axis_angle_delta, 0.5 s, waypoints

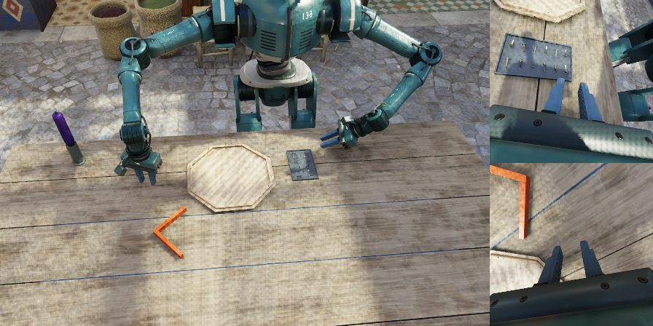R 487 -493 112, 0 0 -100, -35 -94 0, 30. L 320 135 65, -21 -74 -64, -98 17 13, 24. Base. Camera 1289 -253 1064, -66 6 -75, 9 100 0

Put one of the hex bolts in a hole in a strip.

right position: 0.0 0.0 -0.1
left position: 0.1 0.0 0.0; rotation: 0.43 0.45 0.78 0.9
base: 0.0 -7.2 0.0
